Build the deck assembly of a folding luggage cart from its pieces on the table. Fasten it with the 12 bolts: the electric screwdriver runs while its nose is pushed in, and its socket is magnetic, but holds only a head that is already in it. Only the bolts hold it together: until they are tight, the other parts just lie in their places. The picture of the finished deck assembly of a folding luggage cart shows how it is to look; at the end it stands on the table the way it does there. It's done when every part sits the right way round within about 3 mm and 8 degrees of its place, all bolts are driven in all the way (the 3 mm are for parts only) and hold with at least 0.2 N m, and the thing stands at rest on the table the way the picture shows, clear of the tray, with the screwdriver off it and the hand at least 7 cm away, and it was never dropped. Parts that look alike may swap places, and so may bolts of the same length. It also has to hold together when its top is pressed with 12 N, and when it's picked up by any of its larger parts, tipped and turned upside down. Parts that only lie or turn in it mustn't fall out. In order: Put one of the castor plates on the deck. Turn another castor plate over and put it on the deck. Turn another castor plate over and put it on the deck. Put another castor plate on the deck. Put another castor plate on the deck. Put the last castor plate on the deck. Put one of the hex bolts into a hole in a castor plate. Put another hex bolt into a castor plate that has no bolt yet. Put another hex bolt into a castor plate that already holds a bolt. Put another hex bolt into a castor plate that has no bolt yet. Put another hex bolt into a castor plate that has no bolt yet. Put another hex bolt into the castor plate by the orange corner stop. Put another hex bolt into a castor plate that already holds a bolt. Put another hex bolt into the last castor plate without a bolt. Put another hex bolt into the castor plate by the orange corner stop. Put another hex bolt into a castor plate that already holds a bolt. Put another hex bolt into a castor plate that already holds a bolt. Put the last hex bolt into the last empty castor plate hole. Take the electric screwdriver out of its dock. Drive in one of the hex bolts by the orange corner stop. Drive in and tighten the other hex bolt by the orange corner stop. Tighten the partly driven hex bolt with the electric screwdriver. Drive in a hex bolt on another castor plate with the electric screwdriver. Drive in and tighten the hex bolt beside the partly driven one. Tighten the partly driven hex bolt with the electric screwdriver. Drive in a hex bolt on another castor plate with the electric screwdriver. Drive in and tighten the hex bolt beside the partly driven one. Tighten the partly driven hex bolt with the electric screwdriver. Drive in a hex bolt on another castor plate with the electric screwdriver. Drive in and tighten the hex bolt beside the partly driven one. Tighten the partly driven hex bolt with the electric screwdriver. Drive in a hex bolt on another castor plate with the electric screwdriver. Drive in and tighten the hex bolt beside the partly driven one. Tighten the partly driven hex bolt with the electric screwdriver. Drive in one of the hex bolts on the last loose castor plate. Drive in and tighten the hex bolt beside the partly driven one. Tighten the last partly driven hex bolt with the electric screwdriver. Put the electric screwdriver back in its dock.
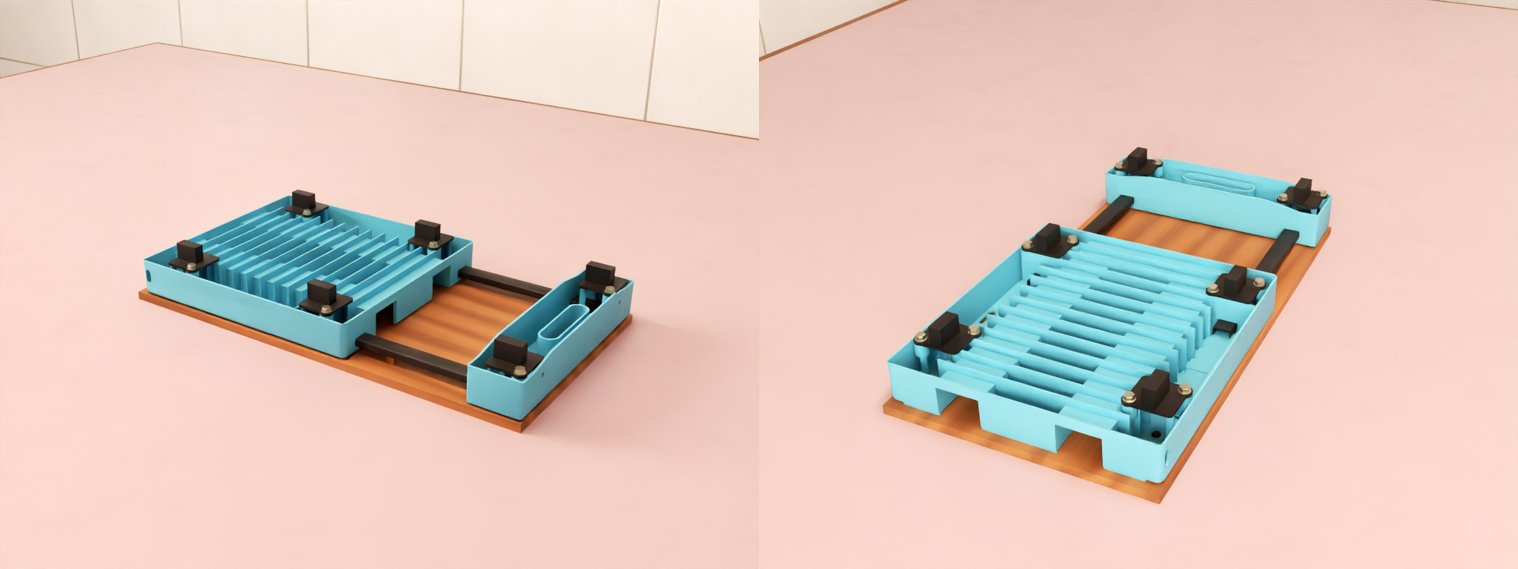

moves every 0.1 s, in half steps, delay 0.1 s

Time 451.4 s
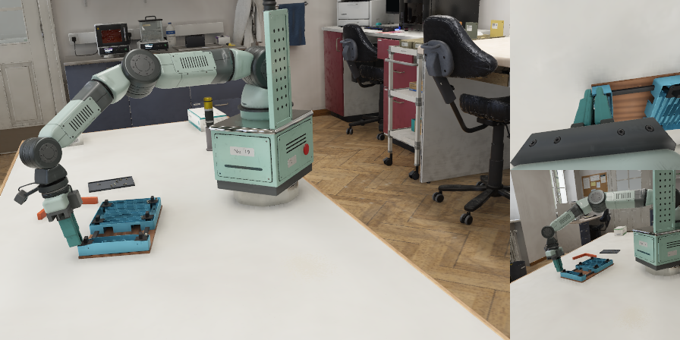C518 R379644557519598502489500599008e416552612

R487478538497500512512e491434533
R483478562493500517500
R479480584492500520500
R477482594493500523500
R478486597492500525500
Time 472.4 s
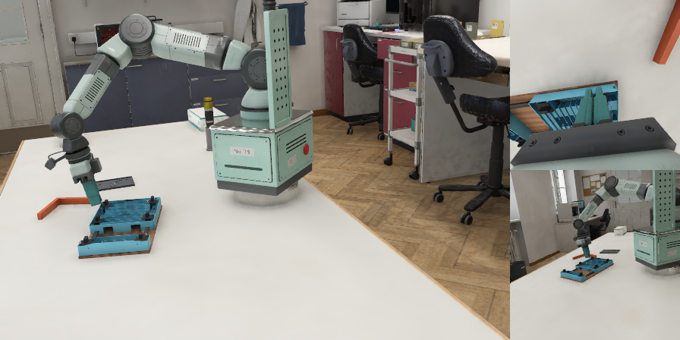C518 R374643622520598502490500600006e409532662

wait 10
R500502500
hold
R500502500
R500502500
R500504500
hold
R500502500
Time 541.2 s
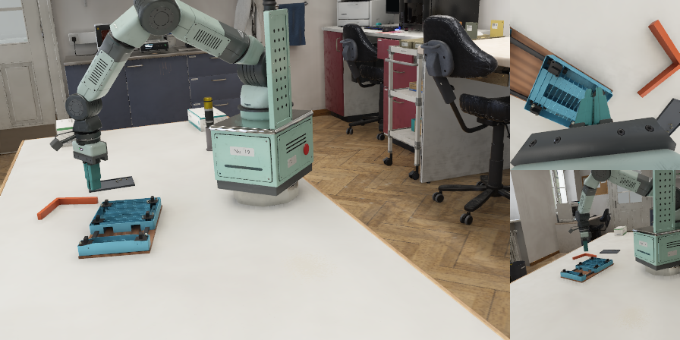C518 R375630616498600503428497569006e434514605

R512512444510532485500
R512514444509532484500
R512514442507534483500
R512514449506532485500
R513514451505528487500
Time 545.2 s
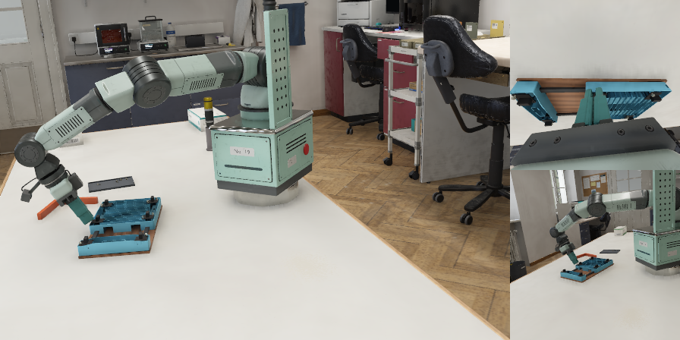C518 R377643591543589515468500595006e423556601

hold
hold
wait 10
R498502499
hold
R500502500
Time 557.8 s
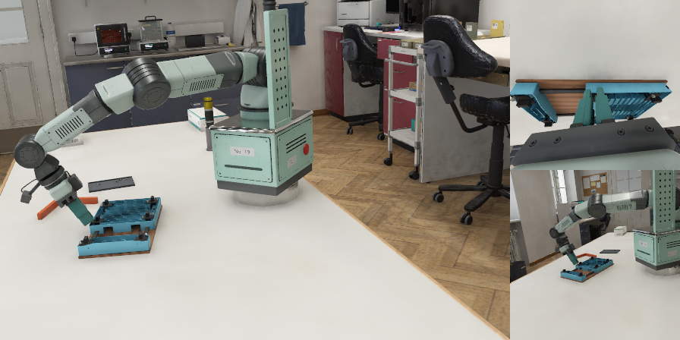C518 R377643591544589515468500595010e423557602

R495472524497490507510
R490470541496482511500
R486466555492474514500
R487468564490470515500
R487470568489468517500
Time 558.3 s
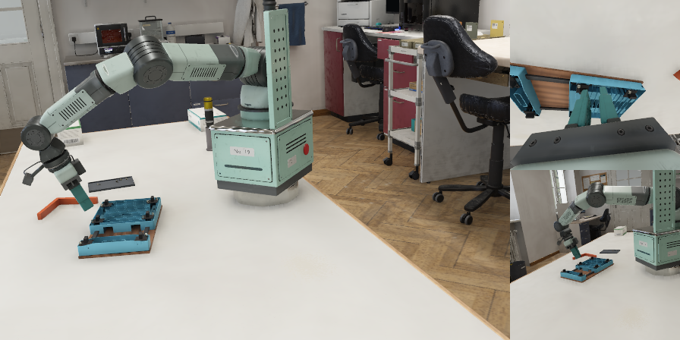C518 R374636601533593516453501588020e426544599

R487476568489468517500
R487478568488468514500
R489484569486468514500
R489488569486468514500
R489490569484468513500
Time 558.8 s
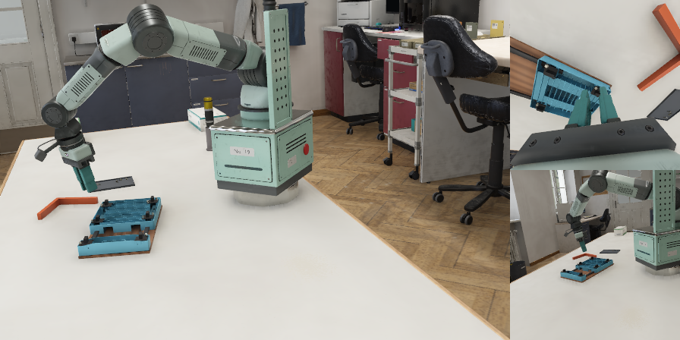C518 R371630620515598511429502570020e428526604

R491492565485468511500
R490494567483468510500
R489496569482468508500
R489496571482468508500
R492498568482468508500
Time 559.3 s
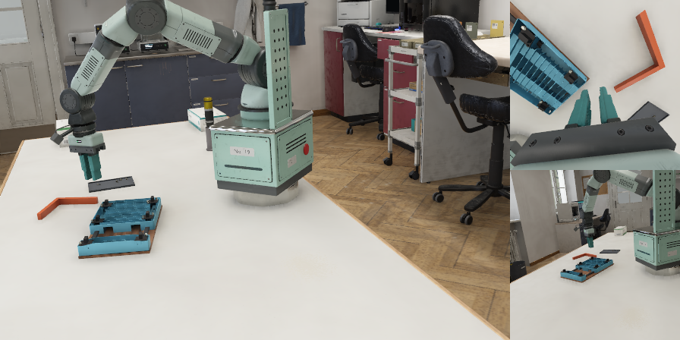C518 R369629638504600498411504546020e424514622

R493500571481468505500
R495500567481468505500
R495500571479468504500
R496502568480468503500
R496506568480468501500
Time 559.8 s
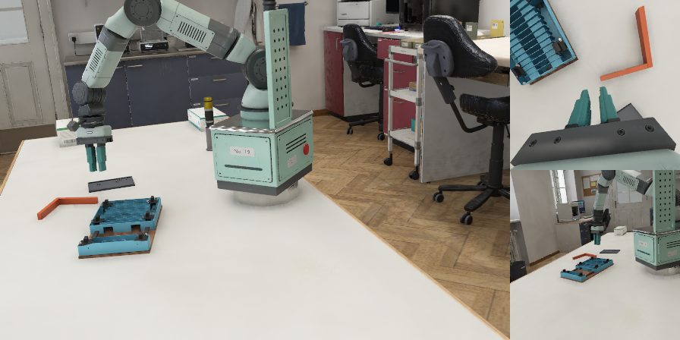C518 R368628656502598481402505518020e419510647

R496510568481468499500
R496510569479468498500
R498512568479468498500
R500516569480468496500
R500522569481468494500
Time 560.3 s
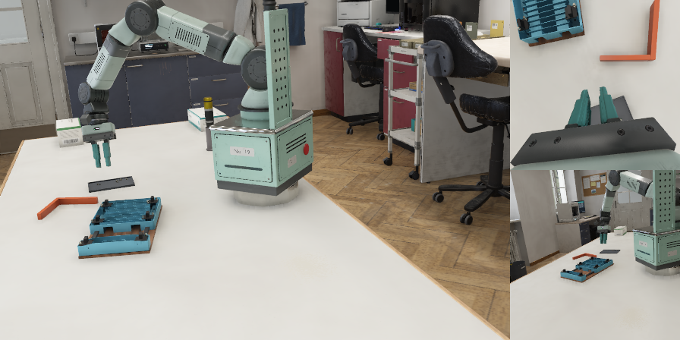C518 R367631674511593465401506487020e415518669

R500528565483468495500
R501534567483468495500
R502540565481470493500
R502542559484472491500
R501538546488478493500
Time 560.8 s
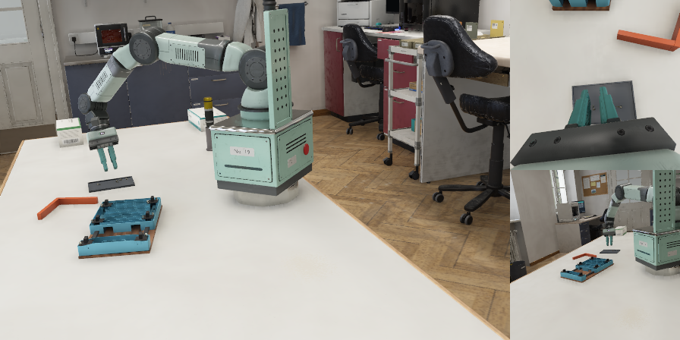C518 R367639692527585455409507458020e412541686

R501536535491484494500
R501528518496490499500
R500520504
R497510501500500500500
R500506500
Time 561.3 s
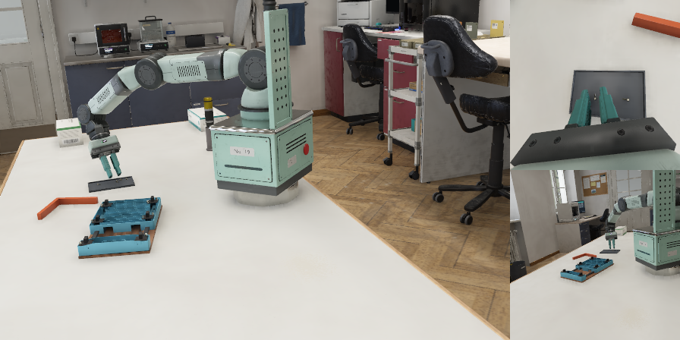C518 R368647698535582454415507448020e412561692

R500502500
hold
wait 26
R500500500500500500491
R503502499
R505504498499502502500
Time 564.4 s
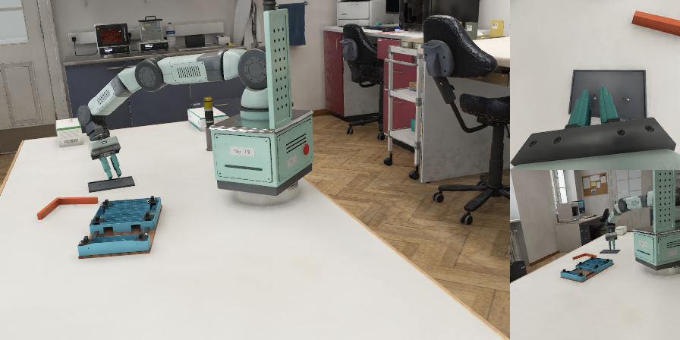C518 R368647698535582454415508448020e412562692

R505506498499504502500
R505506498500504500500
R505510498
R503510499500502500500
R502510501
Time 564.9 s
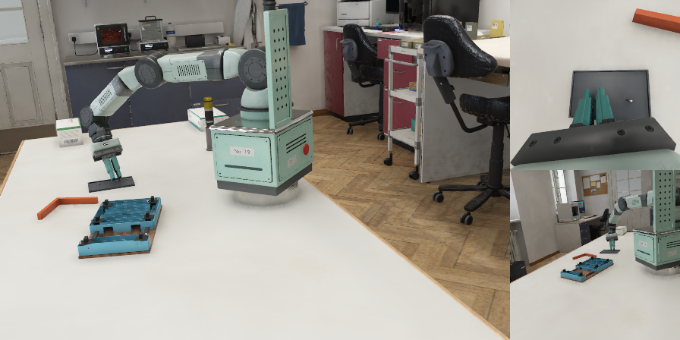C518 R369649697533582453413507451011e412560692

R500506500
R500504500
R500504500
R500504500
R500502500500500500489
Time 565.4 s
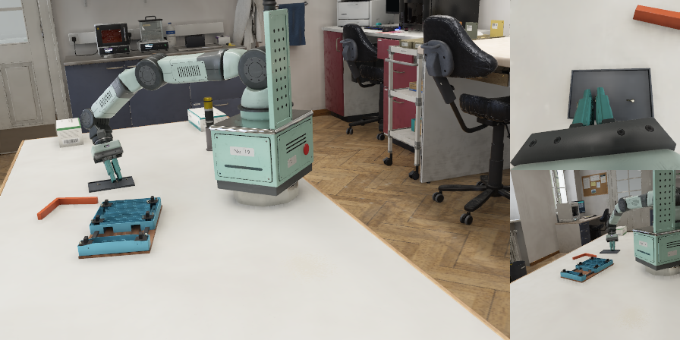C518 R369650697533582453413507451010e412561693

hold
hold
hold
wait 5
Re503500508
hold
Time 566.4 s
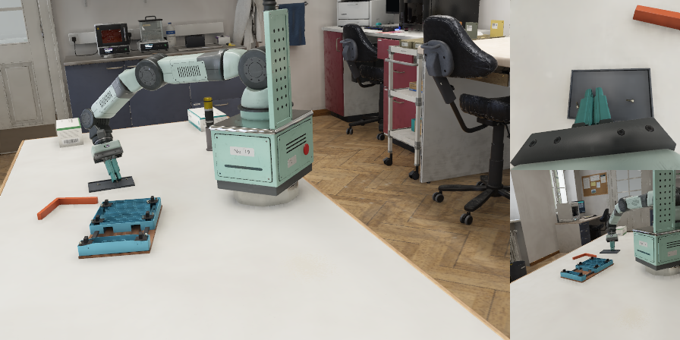C518 R369650697533582453413507451006e412561693

hold
R500500500
R500496500
R499490497500502500500
R497484497500506500500
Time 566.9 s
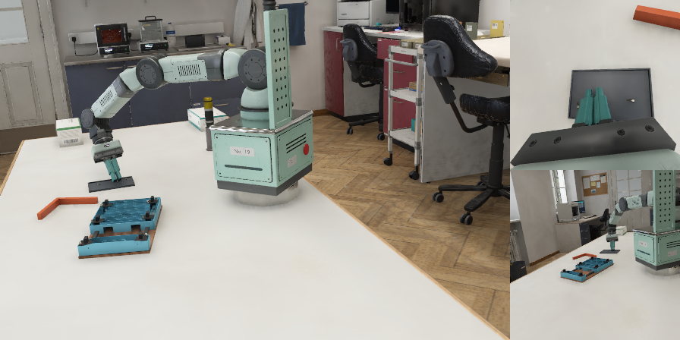C518 R369650697533582453413507451006e413561694

R496488494500514500500
R495492491500524500500
R494498489500532500500
R492500488500536500500
R493500486500536500500
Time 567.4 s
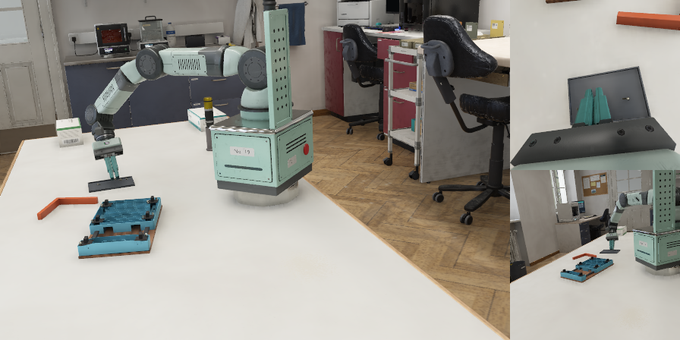C518 R368648695523582447405507469006e413554695

R491498485499536502500
R491500485500536500500
R492500488500534500500
R494500489500534500500
R494502489500534500500
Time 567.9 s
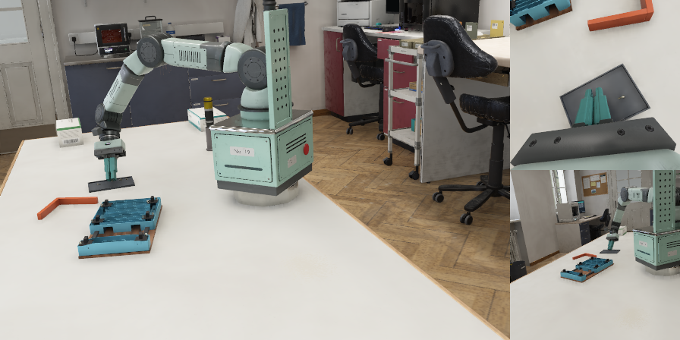C518 R365648691505582443400507501006e415545697

R495504491500526500500
R496510494500516500500
R497510497
R499510497
R500506500
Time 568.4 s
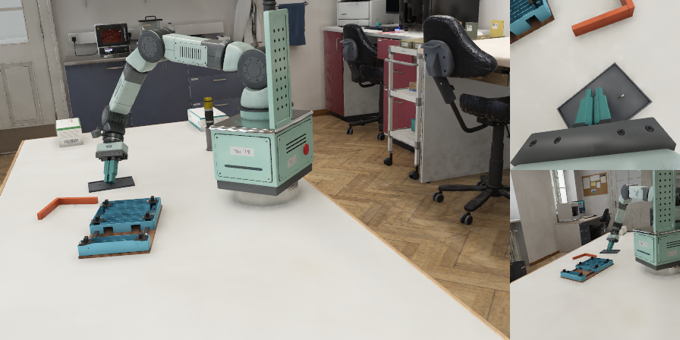C518 R364650690495582443402507518006e416542697

hold
R500502500
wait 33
R500500500500500500514
R500500500500500500505
hold
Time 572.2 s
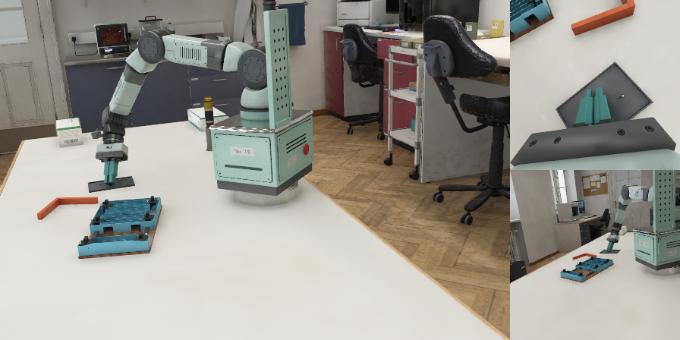C518 R364650690495582442402507518010e416542697

hold
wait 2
R501496498
R501490498
R500484500497500501500
R499478502490500504500
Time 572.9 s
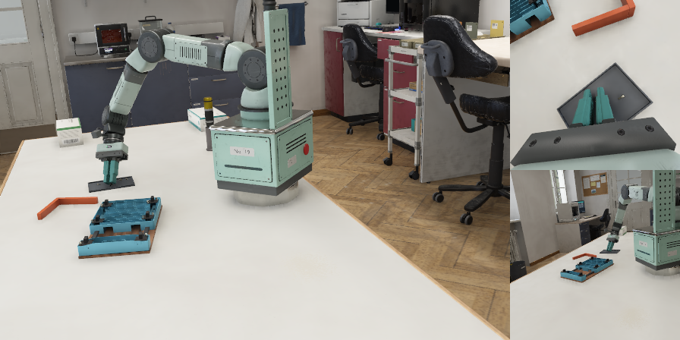C518 R364650689495582443402507518011e416542697

R500474504484500507509
R500474504475500507500
R499480502468500509500
R500488506466500510500
R500494506465500512500
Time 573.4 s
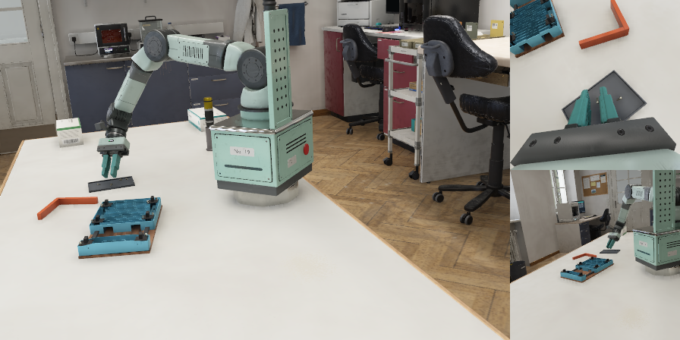C518 R364643690491570429402504517020e420544705

R500500506466500510500
R500502504467500508500
R499506504474500507500
R499510502483502504500
R500514500490502503500
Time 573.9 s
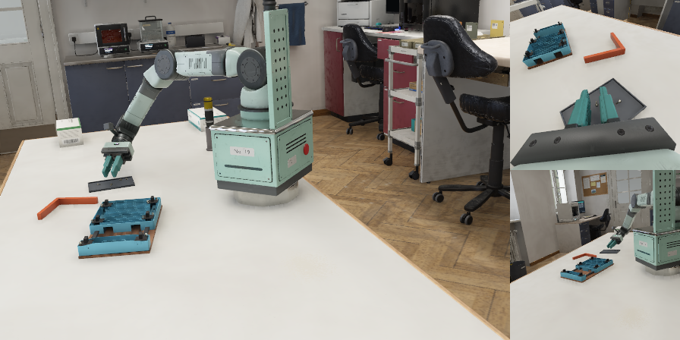C518 R364643691486546412401500516020e425561713

R500514500
R500512500
hold
hold
R500500500
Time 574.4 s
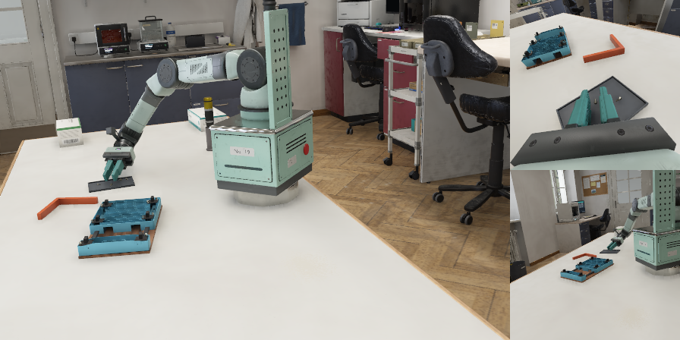C518 R364646692485542411401500517020e425567714

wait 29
R500502500500498500491
R501504496
R502506494500496500500
R502506494500496500500
R504508495500496500500
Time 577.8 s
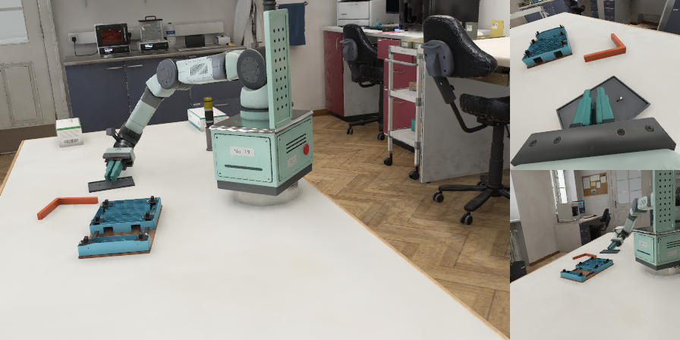C518 R364647691486542410401500515011e425568713

R503508497
R500510500
R500508500
R500506500
hold
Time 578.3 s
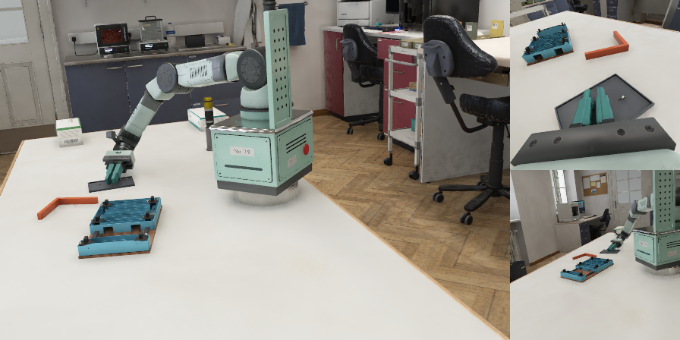C518 R365649690488542410401500513011e425570712

R500502500
R500502500
R500502500501500498489
hold
hold
hold
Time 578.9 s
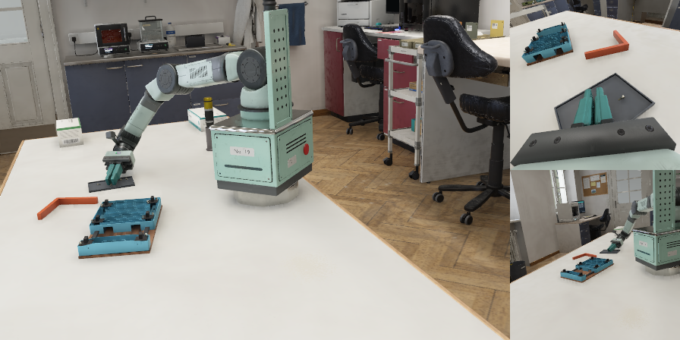C518 R365649690488542410401501513006e425571712

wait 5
Re507502509
hold
hold
hold
hold
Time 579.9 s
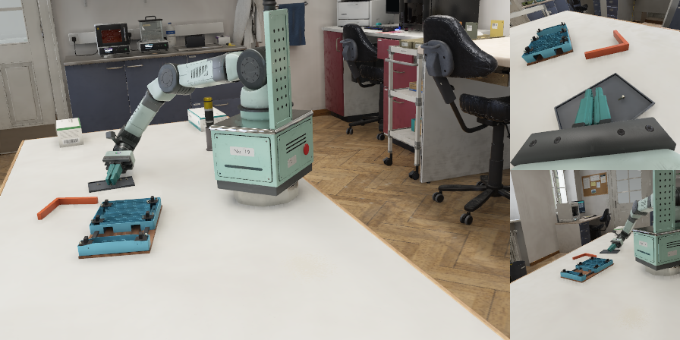C518 R365649690488542410401501513006e426571713

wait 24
R500500500
R500494500
R501486498502498501500
R500474494504494501500
R503466486509488499500
R505458476513480499500
R506454468518474499500
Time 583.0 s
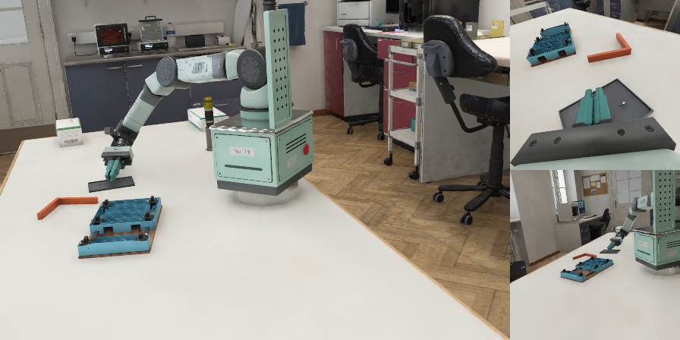C518 R365645689492545411400500509006e424564713

R509456463520470499500
R509462461521468502500
R510470459523468503500
R511476461522468505500
R509480461521468506500
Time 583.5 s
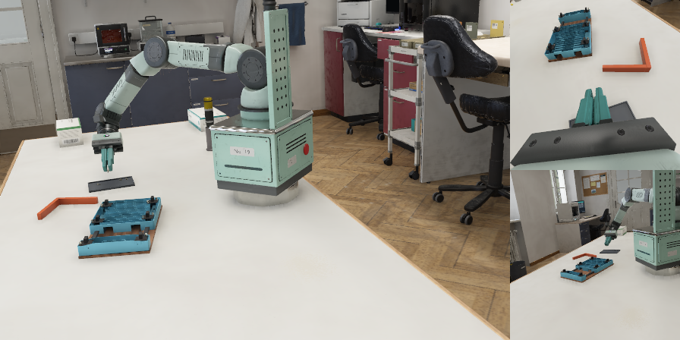C518 R367634679514561422401500483006e418547703

R509484463521468506500
R509488461521468506500
R511490461520468508500
R511492461520468510500
R511494461519468512500
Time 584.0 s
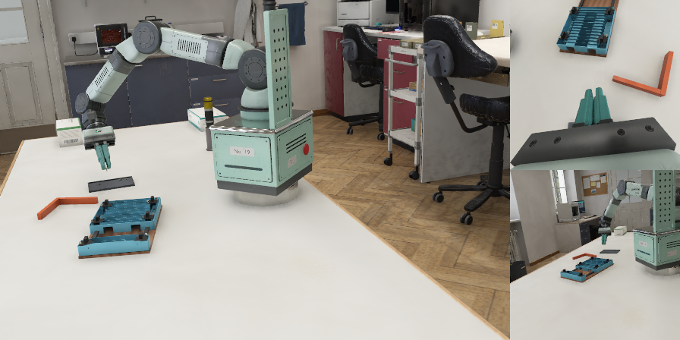C518 R370630669530575441411500455006e414534689

R509498461519468512500
R509498461518468514500
R511498461517468516500
R511498461517468516500
R511500461516470515500
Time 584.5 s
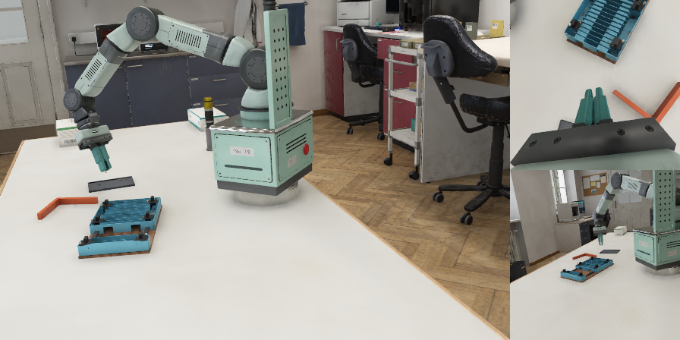C518 R373629659533587465428500431006e413523674

R509502461513468516500
R509502461512468518500
R509502461511468520500
R511502461511470520500
R511504461510470519500
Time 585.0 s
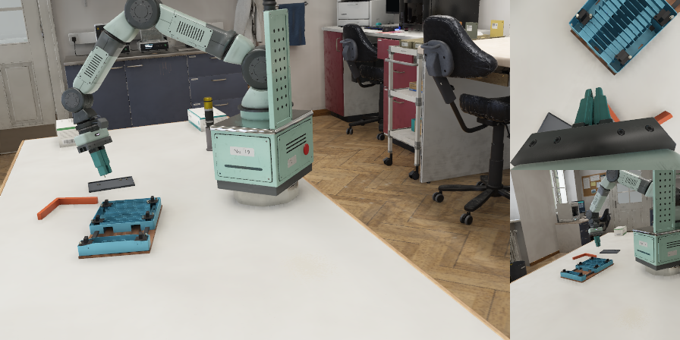C518 R375630648526595485451500413006e416515661

R511504461509468521500
R511506463506468522500
R511508463504468521500
R511508463504470521500
R511510461504470521500
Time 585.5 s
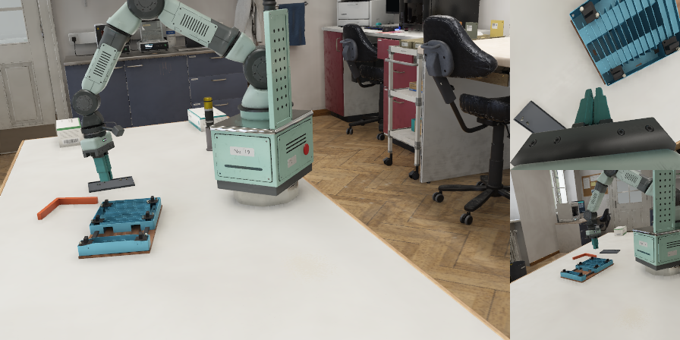C518 R378631638510599498478500402006e420508650

R511510461502468522500
R511512463500470522500
R508510469500474517500
R507506477499482513500
R503504486499490508500
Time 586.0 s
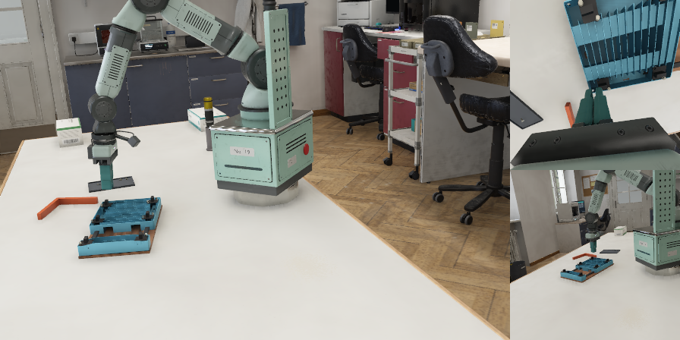C518 R381634629491600499505500400006e424505641

R502502494500494504500
hold
R500500500500500500500
hold
R500500500
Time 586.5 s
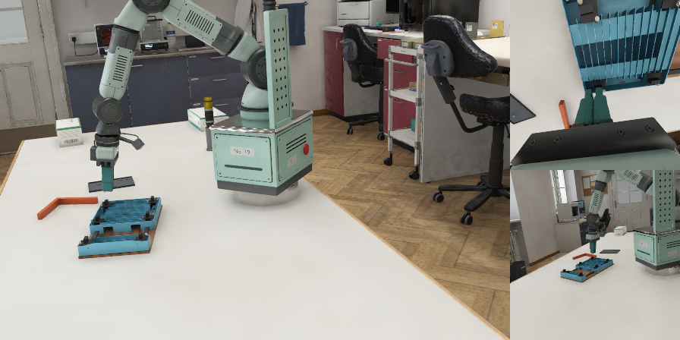C518 R381635627487599499511500401006e425504639

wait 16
R503504499
R508510501
R514520502
R518526503
R514526503
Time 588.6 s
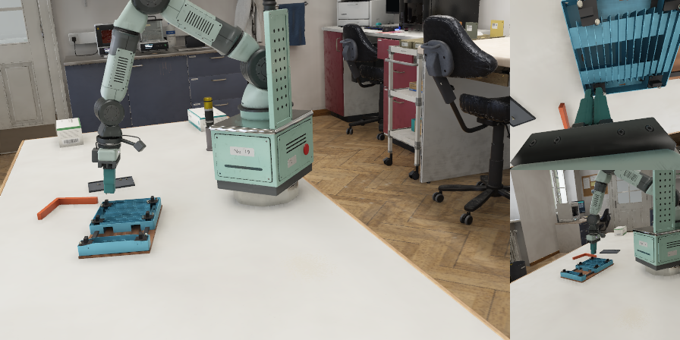C518 R383637627487599499510500401006e424505638

R508524501
R503516499
R500508500
R500504500
hold
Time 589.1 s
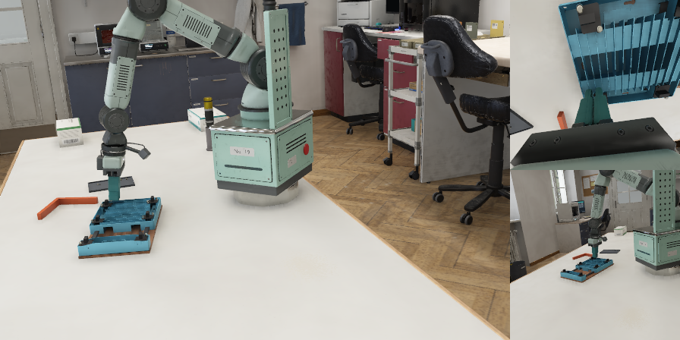C518 R385642627487599499510500401006e422508637

hold
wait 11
R500502500
hold
R500504500
hold
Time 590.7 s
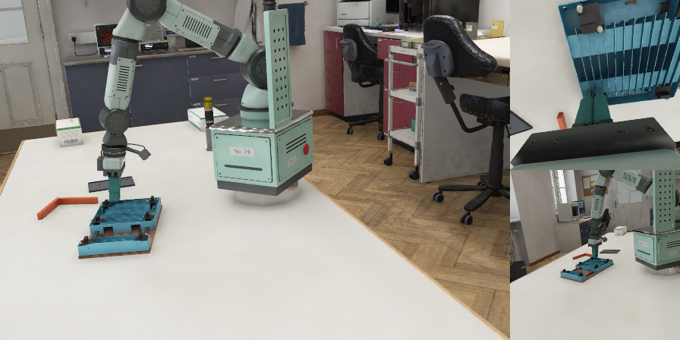C518 R385643627487599499510500401006e422509637

R500502500
R500502500
hold
R500502500
R500502500
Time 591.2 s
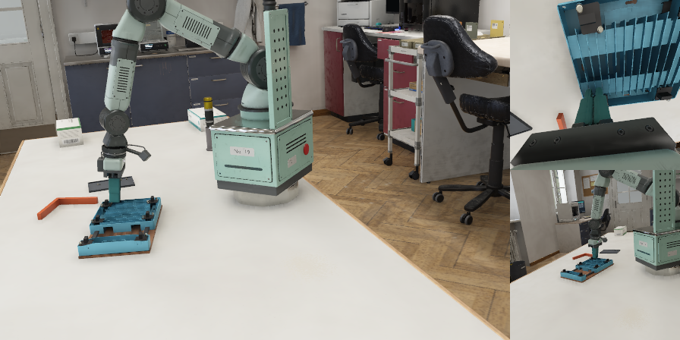C518 R385643627487599499510500401006e422509636

R498504499
hold
R500502500
R500502500
hold
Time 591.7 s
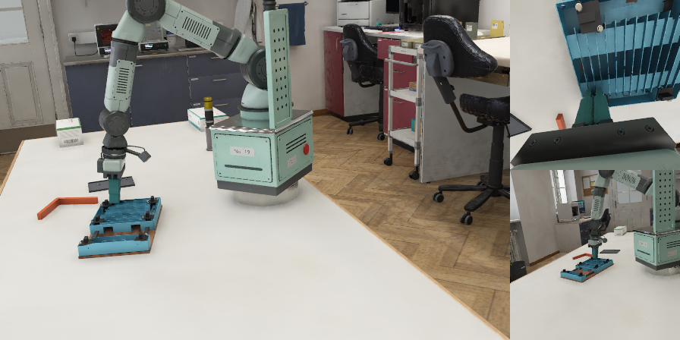C518 R385644627487599499510500401006e421510636

hold
hold
hold
hold
hold
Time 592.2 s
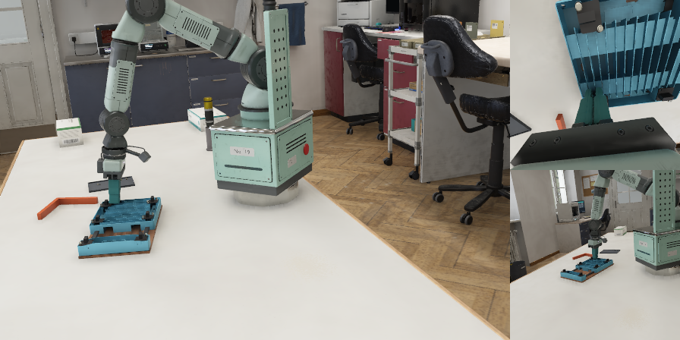C518 R385644627487599499510500401006e421510636

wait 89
R500500500500502500514
R500500500500502500503
hold
R499498502
R499496502
R500490500
